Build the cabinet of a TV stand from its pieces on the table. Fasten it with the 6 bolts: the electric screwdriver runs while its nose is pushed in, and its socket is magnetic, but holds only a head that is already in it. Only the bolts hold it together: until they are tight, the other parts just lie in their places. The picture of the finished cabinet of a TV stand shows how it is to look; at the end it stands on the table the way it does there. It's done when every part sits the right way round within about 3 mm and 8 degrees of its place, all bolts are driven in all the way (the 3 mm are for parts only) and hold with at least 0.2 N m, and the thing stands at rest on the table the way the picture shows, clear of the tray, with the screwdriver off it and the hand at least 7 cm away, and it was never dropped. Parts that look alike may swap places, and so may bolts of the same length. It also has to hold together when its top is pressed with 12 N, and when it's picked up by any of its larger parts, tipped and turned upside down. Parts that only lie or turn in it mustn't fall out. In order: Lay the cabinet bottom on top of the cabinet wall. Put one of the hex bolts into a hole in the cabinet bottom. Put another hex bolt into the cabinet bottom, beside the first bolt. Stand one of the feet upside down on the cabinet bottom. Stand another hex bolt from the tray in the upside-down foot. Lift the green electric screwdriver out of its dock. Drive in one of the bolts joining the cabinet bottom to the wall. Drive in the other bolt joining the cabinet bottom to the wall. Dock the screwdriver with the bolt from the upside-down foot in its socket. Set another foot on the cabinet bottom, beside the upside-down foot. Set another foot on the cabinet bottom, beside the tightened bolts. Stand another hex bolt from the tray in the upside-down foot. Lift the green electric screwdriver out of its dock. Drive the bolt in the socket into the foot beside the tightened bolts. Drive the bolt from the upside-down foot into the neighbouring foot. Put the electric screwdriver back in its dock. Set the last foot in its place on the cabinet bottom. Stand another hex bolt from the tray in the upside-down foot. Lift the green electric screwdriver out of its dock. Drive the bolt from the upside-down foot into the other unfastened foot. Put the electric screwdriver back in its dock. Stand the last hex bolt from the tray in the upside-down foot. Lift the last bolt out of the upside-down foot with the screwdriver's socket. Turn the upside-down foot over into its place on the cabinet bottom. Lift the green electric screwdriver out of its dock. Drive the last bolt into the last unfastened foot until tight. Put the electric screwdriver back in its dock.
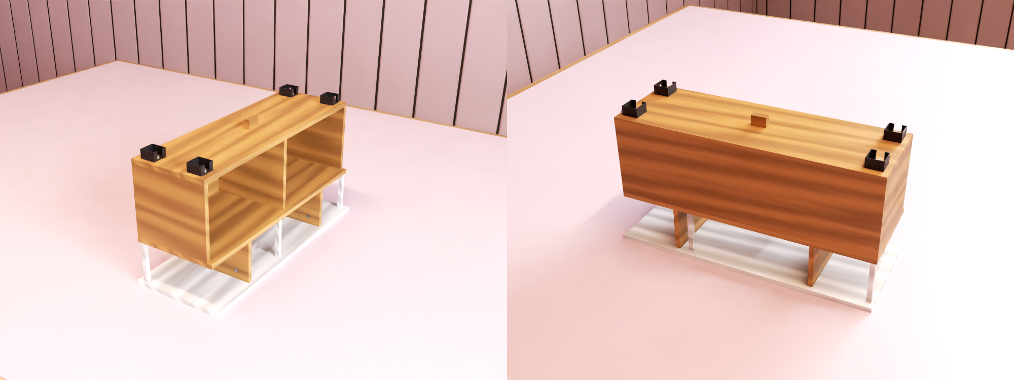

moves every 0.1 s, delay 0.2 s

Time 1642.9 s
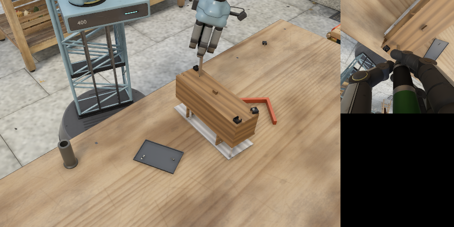C545 R527647477481598502483499401021t500483675i530494673m500528679r470495674e481517554

hold
Rm500478492
hold
Rt500514495
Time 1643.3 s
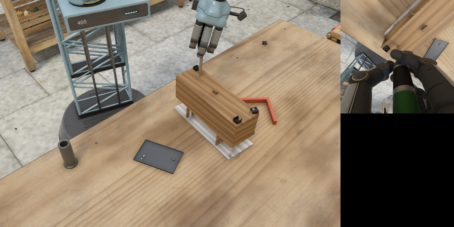C545 R527647477481598502483499401021t500483675i530494673m500528679r470495674e481517554

hold
hold
hold
hold
